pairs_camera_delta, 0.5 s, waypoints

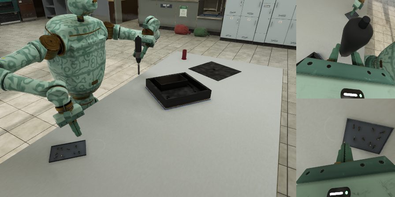R -310 153 906, 25 86 44, -74 46 -49, 2. L -54 -238 1125, -36 90 -22, -87 -24 42, 35. Base. Camera 1407, 0 -87 -50

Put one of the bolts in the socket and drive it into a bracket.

R: position x=+73 y=-88 z=+95 rotation rx=-13.0 ry=+1.9 rz=-27.5 grip=-2 | L: position x=+1 y=+0 z=+1 rotation rx=-0.1 ry=+0.0 rz=+0.0 grip=-35 | base forward=+0 left=+0 turn_left=+0.0
